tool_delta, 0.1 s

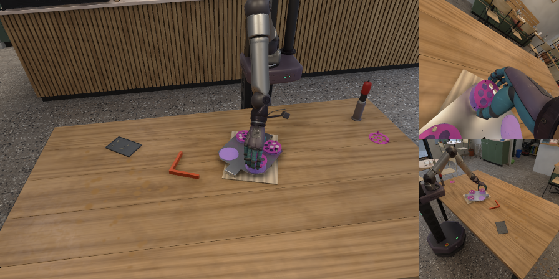R 163 810 873, 3 100 -2, -29 -1 -96, 80, tips 16 -1 124, 21 93 126, 4 95 125, -12 91 122, -28 89 109. Base. Camera 877, -3 62 78, 100 4 0

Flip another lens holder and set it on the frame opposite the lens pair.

R500500501500500500485t499508501i500496501m500496500r500499500l500500500 B500500500
